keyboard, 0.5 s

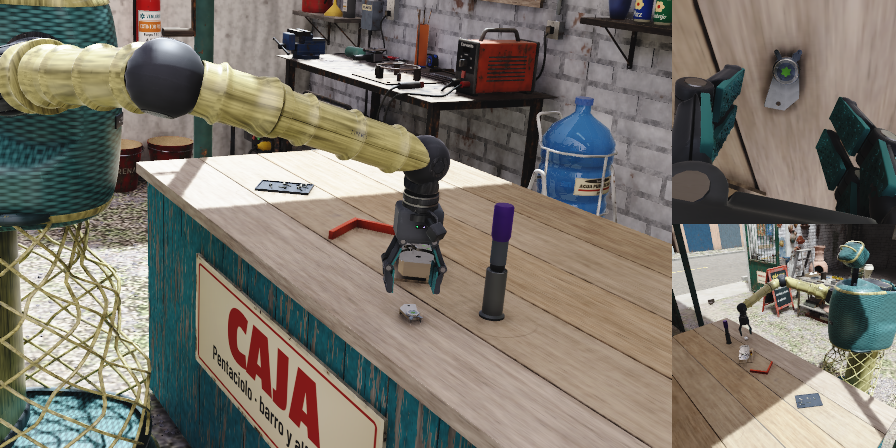R 171 575 1501, -1 100 7, -100 -1 -7, 72. Base. Camera 643, 2 30 95, 100 -6 0

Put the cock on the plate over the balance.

> a1 f18 w13 e1 j1 x25
